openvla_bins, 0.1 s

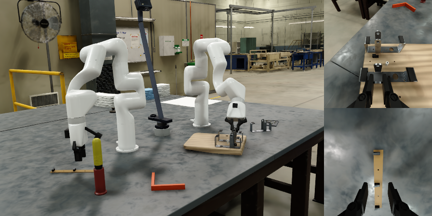R -373 211 1366, 5 98 19, -7 19 -98, 42. L 401 106 1645, -22 83 -52, -94 -3 35, 18. Camera 538, -4 -98 -19

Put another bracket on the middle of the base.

128 128 128 128 128 128 120 128 128 128 128 128 128 95
